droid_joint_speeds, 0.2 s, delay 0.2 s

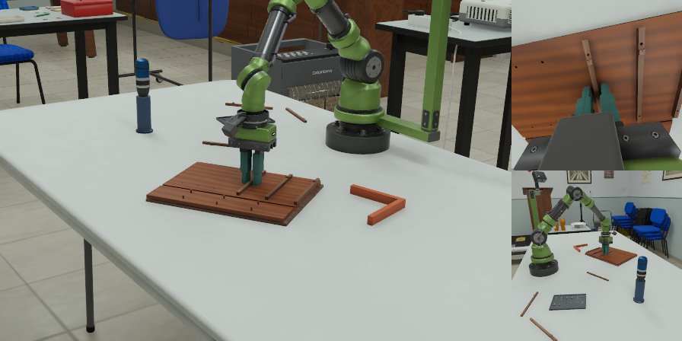R joints -1 39 21 98 -33 54 163, 432 124 29, 0 0 -100, -53 85 0, 16. Camera 1341 1396 598, -55 -76 -33, -81 58 2

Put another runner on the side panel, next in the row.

[0.02, -0.09, 0.02, -0.01, 0.02, 0.11, -0.08, 0.83]
